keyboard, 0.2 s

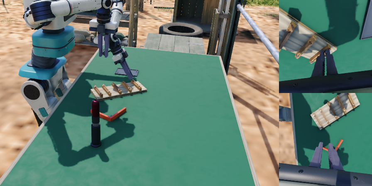R -148 551 1425, 0 100 1, 97 0 -24, 18. L -8 780 1664, 49 86 -11, 22 0 98, 6. Base. Camera 1598, 3 47 88, 100 -6 0

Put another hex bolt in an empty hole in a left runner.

L> f2 x6
